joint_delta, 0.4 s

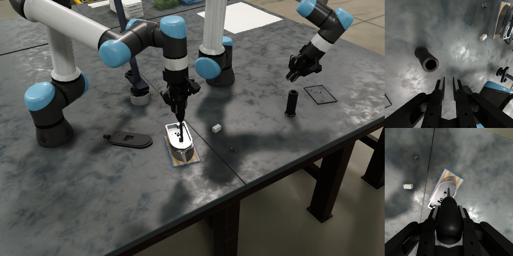R joints 33 11 95 105 90 18, 456 -10 235, 0 -2 -100, 26 -97 1, 35. L joints -38 6 106 82 81 117, 462 511 183, -29 -43 -85, -30 -80 51, 16. Camera 1306 -400 865, -70 36 -62, 49 87 -5

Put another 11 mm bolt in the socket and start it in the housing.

R500500499499501500465 L441475521612552704500
